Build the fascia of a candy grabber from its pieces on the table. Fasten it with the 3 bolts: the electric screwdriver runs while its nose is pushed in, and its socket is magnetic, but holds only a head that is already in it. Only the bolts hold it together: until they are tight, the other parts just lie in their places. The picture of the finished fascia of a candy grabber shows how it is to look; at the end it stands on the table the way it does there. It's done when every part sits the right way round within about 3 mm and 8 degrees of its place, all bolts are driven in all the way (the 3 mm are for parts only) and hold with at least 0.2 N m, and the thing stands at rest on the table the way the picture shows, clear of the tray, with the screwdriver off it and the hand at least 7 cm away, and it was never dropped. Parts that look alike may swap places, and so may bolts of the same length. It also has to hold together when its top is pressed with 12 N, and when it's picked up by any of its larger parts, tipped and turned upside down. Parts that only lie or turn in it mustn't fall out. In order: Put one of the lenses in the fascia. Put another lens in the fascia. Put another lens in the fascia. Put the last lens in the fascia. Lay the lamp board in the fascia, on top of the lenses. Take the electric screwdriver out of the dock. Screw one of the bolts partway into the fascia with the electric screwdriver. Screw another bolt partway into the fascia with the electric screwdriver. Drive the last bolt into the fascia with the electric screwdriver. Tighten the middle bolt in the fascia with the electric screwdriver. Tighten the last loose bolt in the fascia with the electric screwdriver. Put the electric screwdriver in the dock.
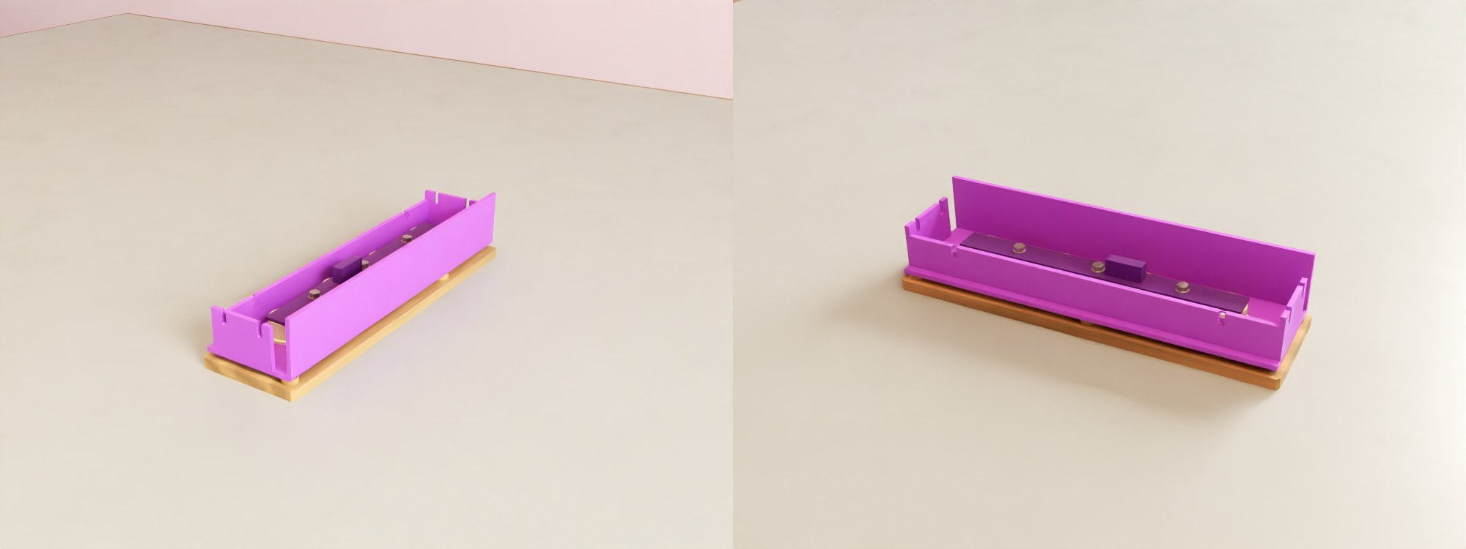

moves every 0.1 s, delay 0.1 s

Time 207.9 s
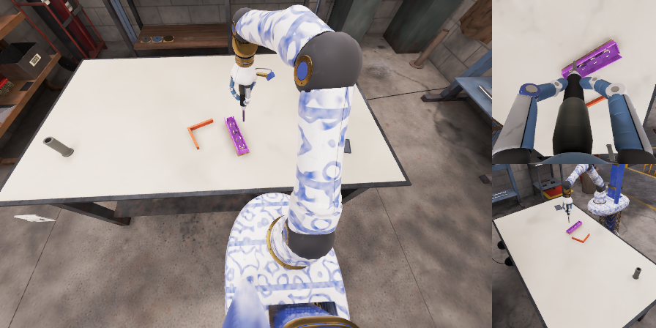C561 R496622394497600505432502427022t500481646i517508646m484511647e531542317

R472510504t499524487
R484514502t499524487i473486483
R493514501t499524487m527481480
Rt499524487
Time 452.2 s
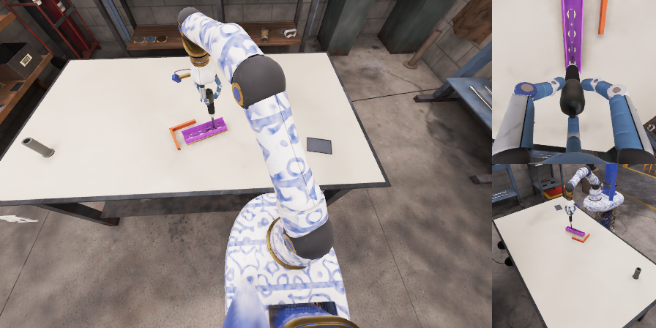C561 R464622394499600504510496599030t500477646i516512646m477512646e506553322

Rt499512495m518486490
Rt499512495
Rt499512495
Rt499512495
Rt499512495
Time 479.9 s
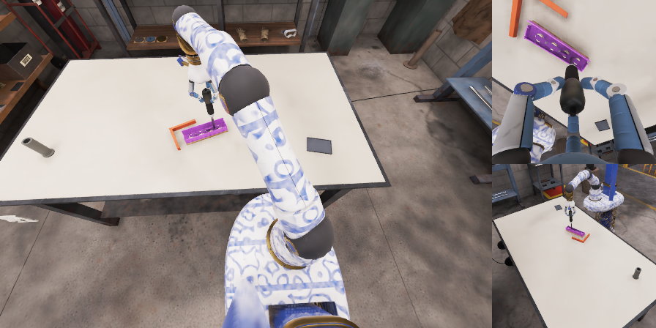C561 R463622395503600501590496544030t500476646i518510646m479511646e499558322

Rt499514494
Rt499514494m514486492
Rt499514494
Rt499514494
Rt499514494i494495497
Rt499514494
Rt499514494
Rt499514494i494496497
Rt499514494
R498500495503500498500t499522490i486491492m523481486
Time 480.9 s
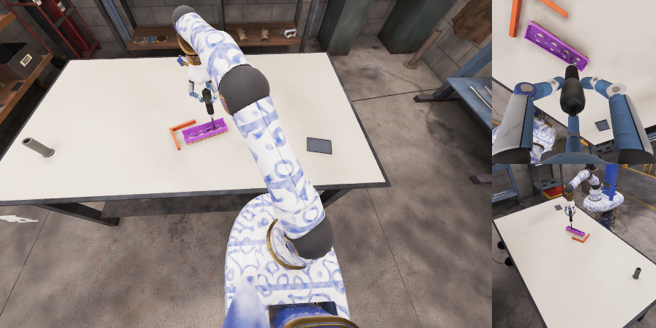C561 R463622395503600501590496544030t500476646i518510646m479511646e499558322

R493500486508500495500t499525487i481488489m527479482
R488501478512500493500t499525486i481488488m527479481
R485503476514500492500t499525487
R485505475515500491500t499523488i481489489m525479482
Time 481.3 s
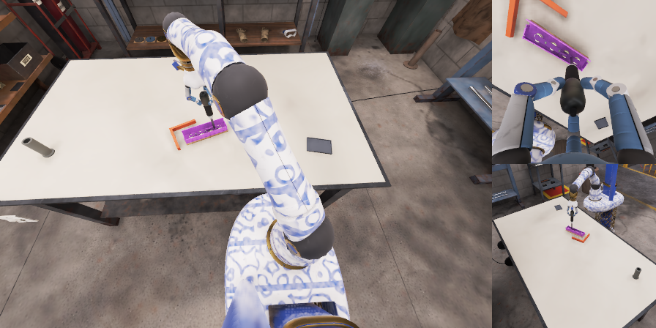C561 R460622390509599511589487543028t500476646i518509646m480511646e497552315

R485506474515500491500t499523488m525479483
R486508474516500491500t499523488
R486509476516500491500t499523488i482489489
R489506482512500493500t499523488
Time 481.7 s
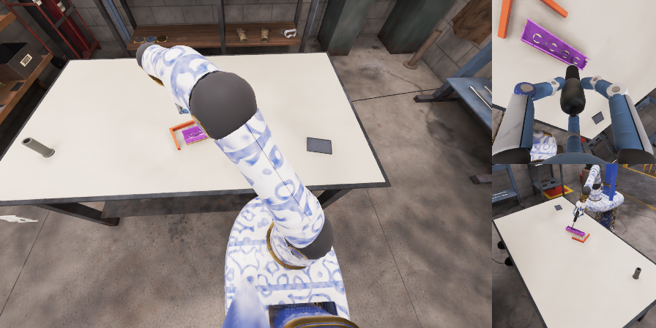C561 R454625379523591535586464537028t500477646i518509646m480511646e489546296

R494501491506500496500t499523488m525478482
R499495499501500499500t499523488
R502489503498500501500t499523488
R504482505495500503500t499523488
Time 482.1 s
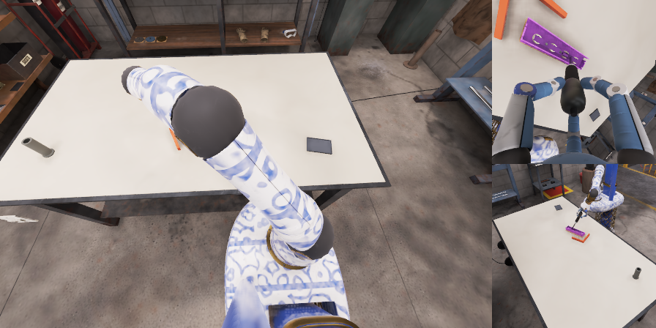C561 R451626376527587542584458534028t500476646i518509646m479511646e488546293

R506474509491500505500t499523488i482490490
R507465513489500506500t499523488
R508457514489500506500t499523488
R506455511489499506500t499523488
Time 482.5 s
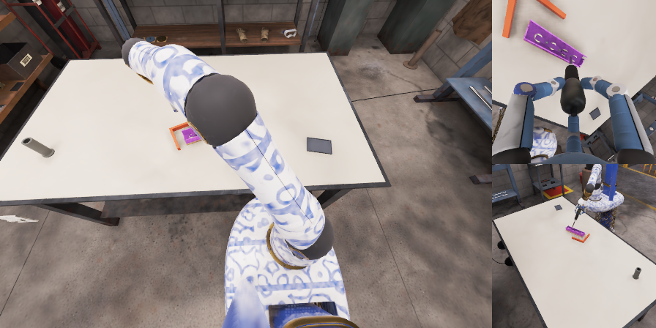C561 R453616379522592532586467538028t500476646i518510646m479511646e492545298

R504457506488498507500t499523488
R499468497488497507500t499523488i483490490
R493483486489495505500t499523488
R488494480490493504500t499523488
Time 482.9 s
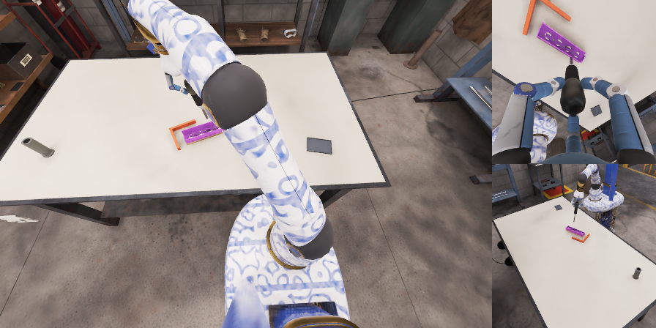C561 R455599381512598516588482544028t500476646i518510646m479511646e496547306

R488497480492493504500t499523488
R491498484493495504500t499523488
R493498487495497503500t499523488
R496499492497498501500t499523488
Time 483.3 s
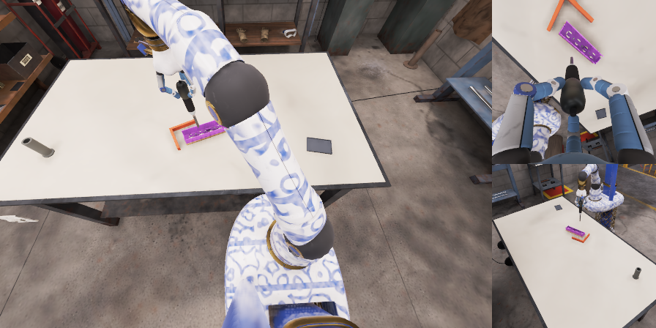C561 R450598373505600505584493554028t500476646i518510646m479511646e497546307

Rt499523488
Rt499523488
Rt499523488
Rt499523488i484490491
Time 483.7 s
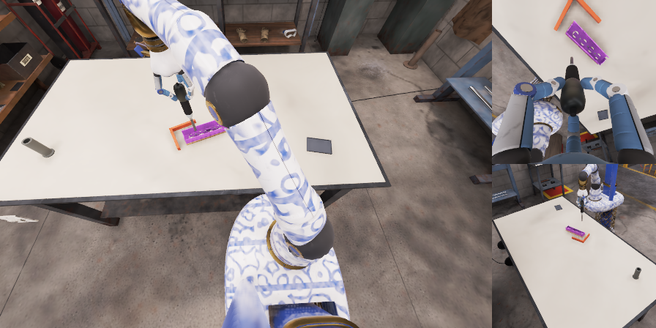C561 R449598371504600503583495555028t500476646i518510646m479511646e497546306

Rt499523488
Rt499523488
Rt499523488
Rt499523488
Rt499523488
Rt499523488
Rt498523488i484491491m525478481
Rt498523488
Rt498523488m525478482
Rt498523488
Rt498523488
Rt498523488
Rt498523488
Rt498523488
Rt498523488
Rt498523488
Rt498523488
Rt498523488
Rt498523488
Rt498523488
Rt498523488
Rt498523489
Rt498523489i485491492m525477482
Rt498523488
Rt498523488
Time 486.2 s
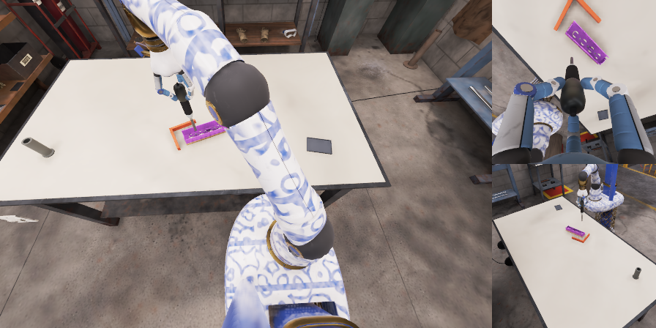C561 R449598371504600503583495555029t500476646i518510646m479511646e497546306

Rt498523488m526477481
Rt498523488
Rt498523488
Rt498523488
Rt498523488
Rt498523488m525477481
Rt498523488
Rt498523488
Rt498523488
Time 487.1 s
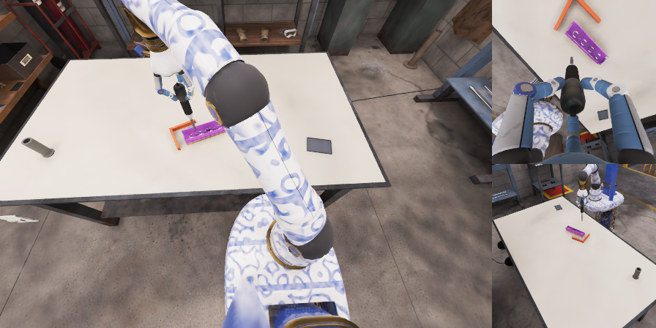C561 R449598371504600503583495555029t500476646i517510646m479510646e497546306

Rt498523488
Rt498523488
Rt498523488 B500503500
Rt498523488 B500507500
Rt498523488 B500510500
Rt498523488 B500513500
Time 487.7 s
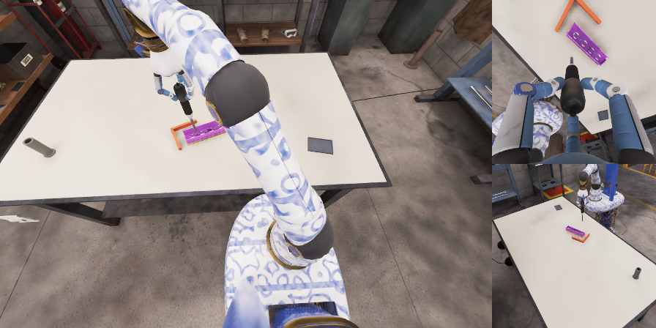C561 R449598371504600503583495555029t500476646i517510646m479510646e498546306

Rt498523488 B500517500
Rt498523488 B500521500
Rt498523488 B500524500
Rt498523488 B500527500
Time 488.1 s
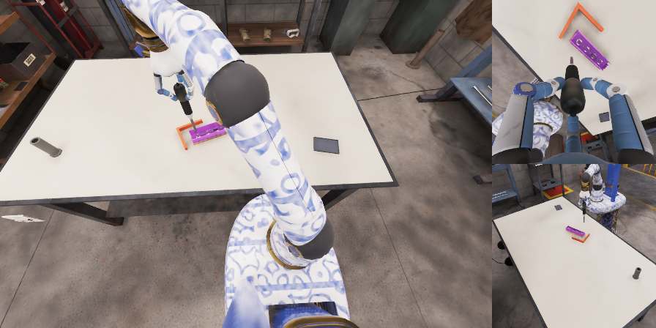C561 R449598371504600503583495555029t500476646i517510646m479510646e498546306

Rt498523488 B500530500
Rt498523488 B500533501
Rt498523488 B500536501
Rt498523488 B500539500
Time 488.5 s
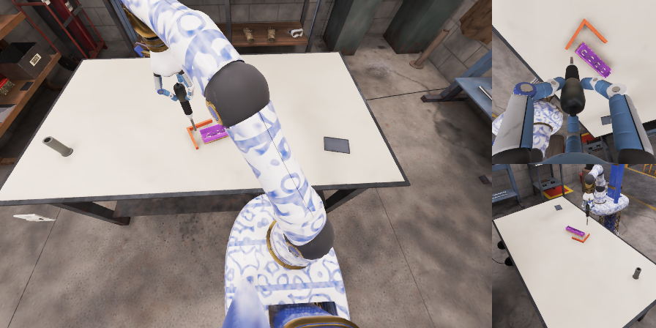C561 R449598371504600503583495555029t500476646i517510646m479510646e497546306

Rt498523488 B500542500
Rt498523488 B500544500
Rt498523488 B500545500
Rt498523488 B500547500
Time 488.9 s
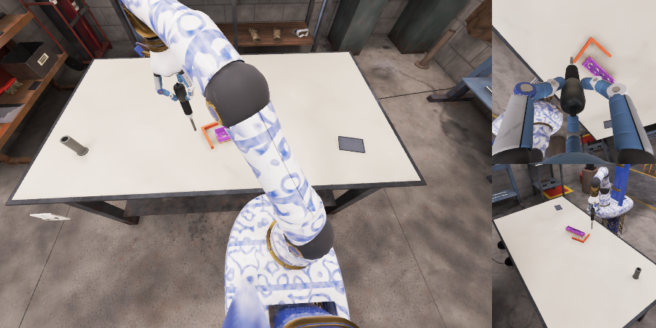C561 R449598371504600503583495555029t500476646i517510646m479510646e499546307

Rt498523488 B500550500
Rt498523488 B500551501
Rt498523488i486490491 B500552501
Rt498523488 B500553500
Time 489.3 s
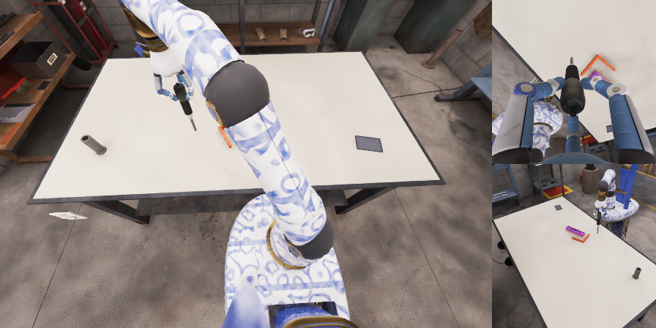C561 R449598371504600503583495555029t500476646i517510646m479510646e497546306

Rt498523488i486490492 B500555500
Rt498523488m526478481 B500555500
Rt498523488 B500555500
Rt498523488m526477481 B500555500
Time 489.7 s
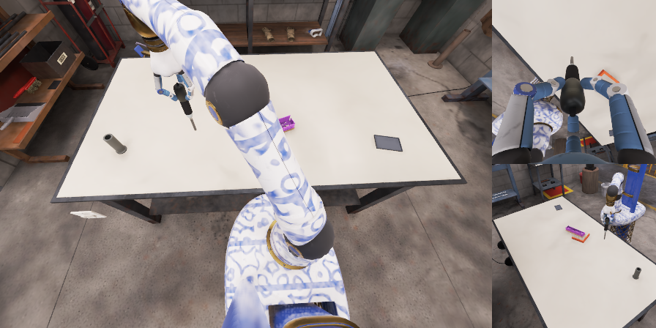C561 R449598371504600503583495555029t500476646i518510646m479510646e500546307

Rt498523488 B500555501
Rt498523488 B500554501
Rt498523488 B500553500
Rt498523488 B500553500
